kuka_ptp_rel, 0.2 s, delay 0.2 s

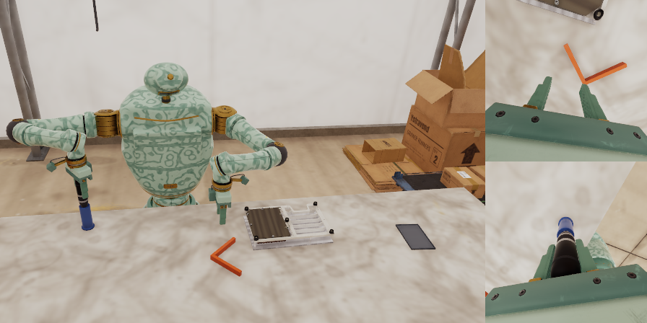R joints 115 80 -90 137 -121 118 72, 372 -320 158, 0 0 -100, -82 -57 0, 34. L joints 96 36 -73 97 -142 129 105, 546 173 137, 0 0 -100, 100 3 0, 50. Torso joints 201. Base. Camera 1695 4 1013, -85 18 -49, 18 98 4

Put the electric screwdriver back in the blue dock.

R: PTP_REL {A1 -0.17, A2 -0.12, A3 -0.12, A4 0.22, A5 -0.50, A6 -0.18, A7 0.40}
R: GRIP(56.1)
L: PTP_REL {A1 0.01, A2 -0.04, A3 -0.02, A4 -0.09, A5 0.00, A6 -0.01, A7 -0.04}
